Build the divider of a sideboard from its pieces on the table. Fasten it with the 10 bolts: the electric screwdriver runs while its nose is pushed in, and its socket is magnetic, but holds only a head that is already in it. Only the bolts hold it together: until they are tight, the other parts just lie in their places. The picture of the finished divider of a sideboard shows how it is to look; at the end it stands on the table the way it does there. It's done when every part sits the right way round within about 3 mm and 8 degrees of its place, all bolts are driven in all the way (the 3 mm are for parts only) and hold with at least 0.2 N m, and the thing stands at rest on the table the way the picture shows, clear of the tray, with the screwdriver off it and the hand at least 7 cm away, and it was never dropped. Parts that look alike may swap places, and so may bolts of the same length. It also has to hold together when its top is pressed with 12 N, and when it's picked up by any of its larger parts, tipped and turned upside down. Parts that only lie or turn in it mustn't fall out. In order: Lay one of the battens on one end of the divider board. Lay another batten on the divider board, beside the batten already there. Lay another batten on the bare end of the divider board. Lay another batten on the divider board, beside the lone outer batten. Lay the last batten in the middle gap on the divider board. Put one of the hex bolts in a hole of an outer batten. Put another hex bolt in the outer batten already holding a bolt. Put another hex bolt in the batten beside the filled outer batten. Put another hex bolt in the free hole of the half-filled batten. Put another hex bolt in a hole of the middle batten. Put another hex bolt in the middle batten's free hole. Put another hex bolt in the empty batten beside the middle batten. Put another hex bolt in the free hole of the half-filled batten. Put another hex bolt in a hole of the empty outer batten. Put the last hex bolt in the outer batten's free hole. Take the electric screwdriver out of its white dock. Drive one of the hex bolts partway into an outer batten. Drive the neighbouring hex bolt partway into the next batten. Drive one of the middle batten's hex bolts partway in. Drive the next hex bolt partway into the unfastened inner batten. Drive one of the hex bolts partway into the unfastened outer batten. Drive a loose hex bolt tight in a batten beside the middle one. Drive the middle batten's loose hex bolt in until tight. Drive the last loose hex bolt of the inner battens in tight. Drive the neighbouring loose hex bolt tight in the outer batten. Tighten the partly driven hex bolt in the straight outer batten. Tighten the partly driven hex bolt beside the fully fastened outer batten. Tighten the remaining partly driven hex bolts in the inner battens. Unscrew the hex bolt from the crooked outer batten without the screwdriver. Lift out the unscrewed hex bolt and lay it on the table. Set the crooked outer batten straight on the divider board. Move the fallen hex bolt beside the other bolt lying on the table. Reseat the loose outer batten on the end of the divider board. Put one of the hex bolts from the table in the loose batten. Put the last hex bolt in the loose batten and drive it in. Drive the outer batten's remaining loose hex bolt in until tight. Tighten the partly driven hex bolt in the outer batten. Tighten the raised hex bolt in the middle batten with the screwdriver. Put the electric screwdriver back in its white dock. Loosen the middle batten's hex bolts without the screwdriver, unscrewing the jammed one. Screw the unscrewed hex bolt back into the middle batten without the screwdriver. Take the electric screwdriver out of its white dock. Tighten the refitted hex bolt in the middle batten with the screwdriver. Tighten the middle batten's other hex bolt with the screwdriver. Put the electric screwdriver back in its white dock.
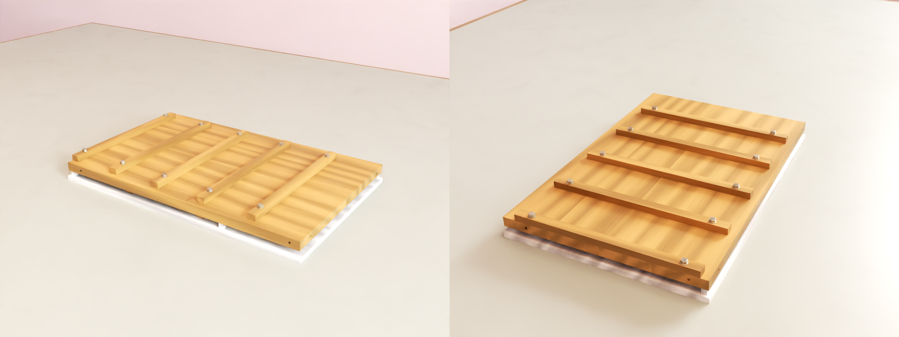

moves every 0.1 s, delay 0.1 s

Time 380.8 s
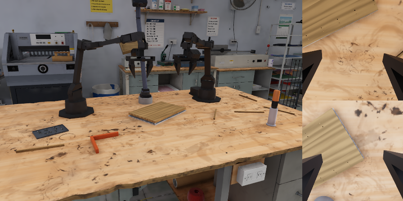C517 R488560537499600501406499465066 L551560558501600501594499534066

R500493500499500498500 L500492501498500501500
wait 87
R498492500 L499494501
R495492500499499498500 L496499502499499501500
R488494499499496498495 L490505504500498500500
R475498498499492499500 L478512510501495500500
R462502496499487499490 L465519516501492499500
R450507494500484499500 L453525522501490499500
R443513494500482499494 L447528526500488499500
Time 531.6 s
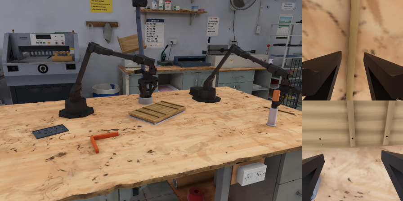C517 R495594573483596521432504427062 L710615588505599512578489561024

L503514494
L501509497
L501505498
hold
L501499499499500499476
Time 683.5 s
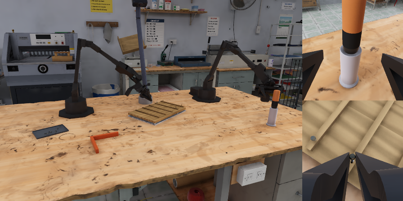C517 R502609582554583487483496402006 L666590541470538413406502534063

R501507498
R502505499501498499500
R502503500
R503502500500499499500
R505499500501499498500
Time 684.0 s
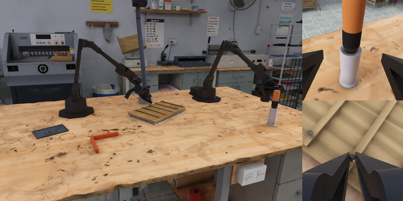C517 R502612582555583492486499401006 L666590541470538413406502534063

R506497499
R506496499
hold
hold
hold
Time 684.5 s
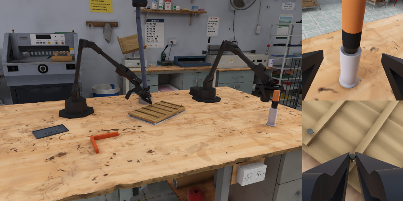C517 R502613582555583492487499401006 L666590541470538413406502534063

hold
hold
hold
hold
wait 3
R507494499500500497514
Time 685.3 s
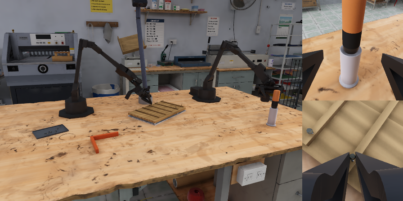C517 R502613582555583492487500401006 L666590541470538413406502534063

R507494499500500497508
R506494499
hold
R504493500
R501489501
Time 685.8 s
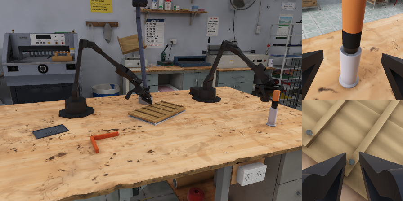C517 R503613582556583492487499401014 L666590541470538413406502534063

R498483502501500498500
R494473504501499498505
R490462502500499498506
R488455496499498498500
R486456483496497499500
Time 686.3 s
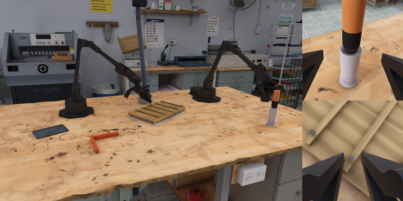C517 R501609582555583492488499401020 L666590541470538413406502534063

R485466464490494500500
R484478446485493502500
R483488435482492503500
R481493432481491504505
R478495433481491505500
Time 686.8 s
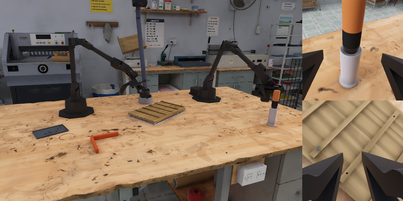C517 R495601569553584485498484401020 L666590541470538413406502534063

R474496434481490506500
R471496436481490507500
R468496438482490508500
R464496440482491509500
R461497442483491510500
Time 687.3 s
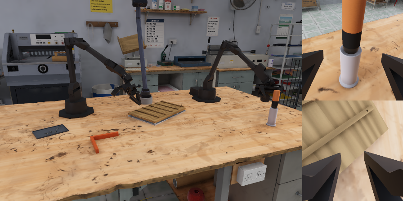C517 R484603542545584470517459410025 L666590541470538413406502534063

R457498445484491511500
R454499448485491512500
R450499450485492513500
R448499454486492514500
R445499457487491516500
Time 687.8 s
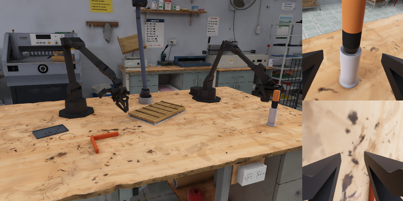C517 R464605519532584456540446426025 L666590541470538413406502534063

R442499461489491516504
R439499465490492517500
R436500469491493517500
R435501474492493518500
R433501479493493518500
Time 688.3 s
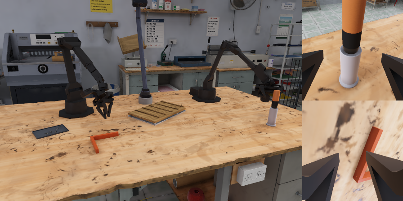C517 R442607505518584449560449438029 L666590541470538413406502534063

R432501485495493519500
R431501490496494519500
R431502495498494519500
R430502501499495520500
R429503506500495520500
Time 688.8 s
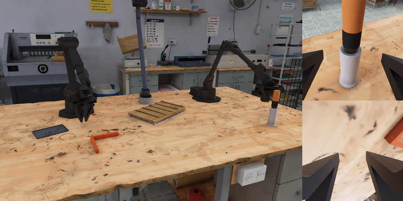C517 R415609499500584445579467448029 L666590541470538413406502534063

R431503510501495519504
R435503515503496518500
R447502515503497515497
R465501512502498510500
R480500507
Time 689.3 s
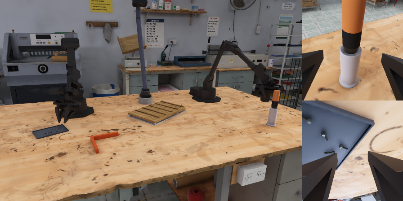C517 R388612503481583448588491454033 L666590541470538413406502534063

R492499503499499502507
hold
R499498500
hold
hold
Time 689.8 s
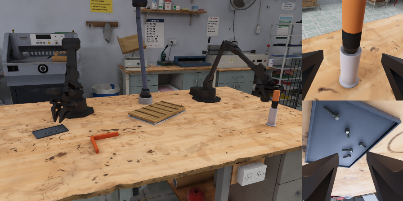C517 R383612505478583448588495453030 L666590541470538413406502534063

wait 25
R499499500500498502497
R500501500500499501500
R501503499500499501489
R500509499
R499515500501499502496
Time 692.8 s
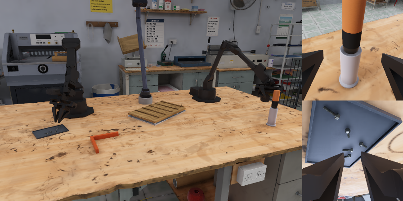C517 R383612505477582448588495453016 L666590541470538413406502534063

R498518500
R497517501500499502500
R499513500500498502500
R499510500
R500508500
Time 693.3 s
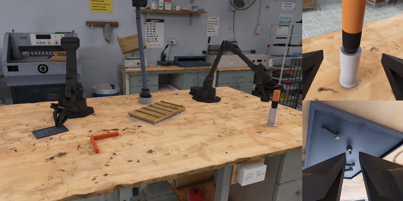C517 R382619505475582448587496452014 L666590541470538413406502534063

R500506500
R500504501
R500503502501498501486
R500503503
hold
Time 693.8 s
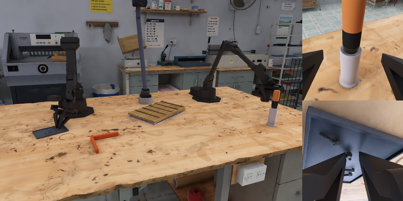C517 R382620505475582448588496452014 L666590541470538413406502534063

hold
hold
hold
hold
hold
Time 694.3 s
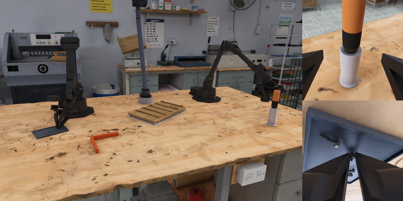C517 R382620505475582448588496452006 L666590541470538413406502534063

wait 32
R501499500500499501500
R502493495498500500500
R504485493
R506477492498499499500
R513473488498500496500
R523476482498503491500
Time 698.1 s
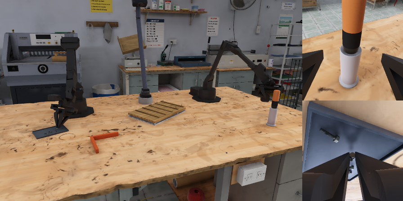C517 R383618504475582448588497453006 L666590541470538413406502534063

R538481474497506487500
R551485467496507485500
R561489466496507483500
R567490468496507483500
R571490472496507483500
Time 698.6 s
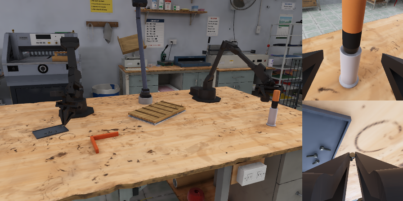C517 R397612496485584448583483448006 L666590541470538413406502534063

R573490477497508483500
R575491482498508482500
R575491487498508482500
R576491492499508481500
R576490498500508482500
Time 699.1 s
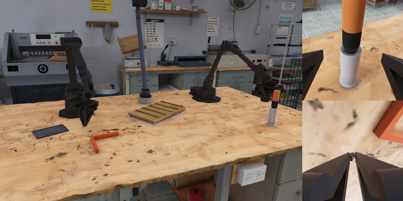C517 R425610489499585447570462439006 L666590541470538413406502534063

R576490503501508482500
R575490508502509481500
R575490512503509481500
R574490516504509481500
R573490521505509482500
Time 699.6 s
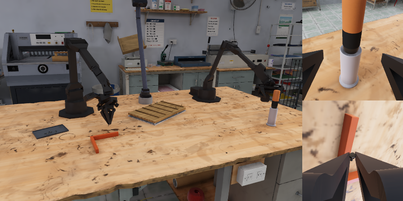C517 R454608491513585448550449430006 L666590541470538413406502534063

R571490525506509482500
R570489529507509482500
R568490533508510482500
R567490538509510482500
R565490542510510483500
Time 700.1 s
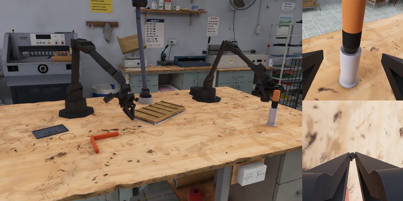C517 R480607501527585454527447419006 L666590541470538413406502534063

R562489545511509483500
R560489547511510484500
R557488549512510484500
R555489552513510485500
R552488554514510486500
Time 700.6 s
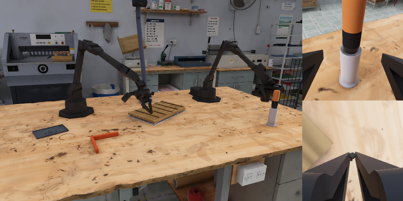C517 R506605522539584463500460408006 L666590541470538413406502534063

R550488555515510486500
R547488558516510487500
R545488560516510488500
R541489559516509489500
R537492555515507490500
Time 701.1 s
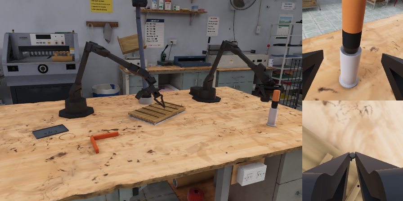C517 R523604544548584475481482403006 L666590541470538413406502534063

R528498543512503492500
R517505525507499494500
R510507510503497496500
R506504502501497497500
R503503499
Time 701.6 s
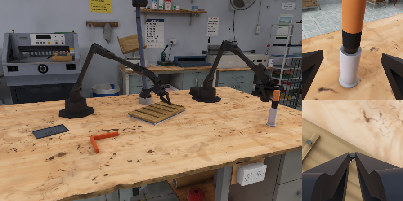C517 R531606558553583484478495403006 L666590541470538413406502534063

hold
hold
hold
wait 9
R501496499500499498500
R501498499500498498500
